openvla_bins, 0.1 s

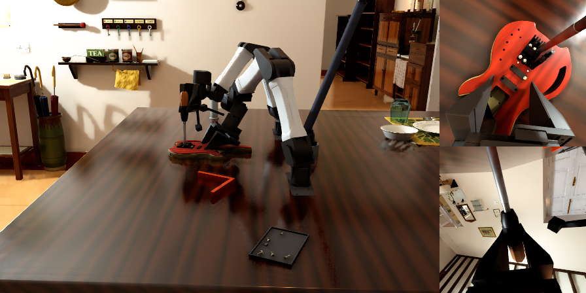R -134 -133 1649, -29 23 -93, 96 8 -28, 27. L -52 -11 1659, -51 85 11, -26 -28 93, 72. Camera 1262, 1 -96 -28

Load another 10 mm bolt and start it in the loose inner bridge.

128 128 128 128 128 128 56 128 128 128 128 128 128 245
